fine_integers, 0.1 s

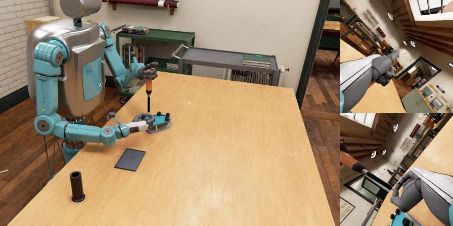R 480 -105 140, 18 96 19, 98 -18 1, 0, tips 18 41 106, 19 54 107, 6 45 63. L 469 -169 352, -3 -99 12, -100 3 -6, 0, tips 65 -95 80, 22 -37 62, 5 -34 58. Base. Camera 862 -1297 783, -21 87 -45, 97 25 4
47958,-10462,13983,-11794,-9914,-14472,0,1835,4082,10570,1896,5363,10718,635,4463,6281,46874,-16947,35218,10708,-11715,12831,0,6457,-9504,7952,2248,-3662,6155,457,-3442,5783,0,0,0

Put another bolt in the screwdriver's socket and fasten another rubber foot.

47931,-10472,13913,-11803,-9912,-14465,57,1824,4488,10360,2036,4865,10503,632,4467,6277,46873,-16948,36208,10738,-11790,12824,0,6420,-9524,7949,2230,-4003,5879,523,-3943,5409,1,1,0
